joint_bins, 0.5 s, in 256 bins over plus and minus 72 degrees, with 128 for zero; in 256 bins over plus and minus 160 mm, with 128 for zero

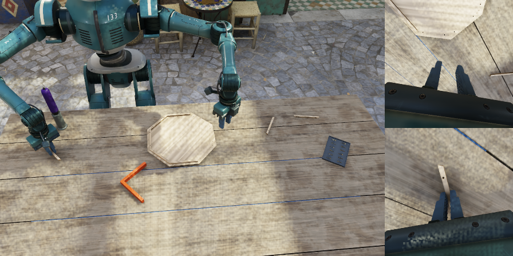R joints 75 49 -100 95 -102 69 7, 458 -251 37, 0 1 -100, 67 -74 0, 8. L joints 86 66 -89 73 -91 88 -133, 493 487 184, 0 0 -100, -64 77 0, 30. Torso joints 399. Base. Camera 1292 279 1064, -66 6 -75, 9 100 0

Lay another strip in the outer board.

136 120 133 143 131 141 143 0 128 128 128 128 128 128 128 69 128 128 128 128
